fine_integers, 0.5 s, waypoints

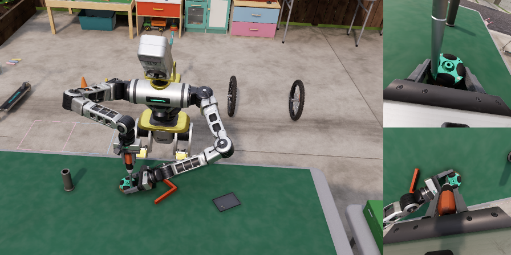R 432 -76 194, 0 0 -100, 0 -100 0, 30. L 410 -99 16, 11 -89 -44, -99 -12 0, 78. Base. Camera 1525 248 1286, -78 -4 -62, -9 99 5
43244,-7640,19371,-31370,-3,35,3029,40950,-9927,1553,16434,-14604,10296,7830,0,0,0

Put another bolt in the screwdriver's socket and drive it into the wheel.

43137,-7573,19051,-31392,0,30,0,40951,-9927,1564,16437,-14593,10278,6830,1,0,0
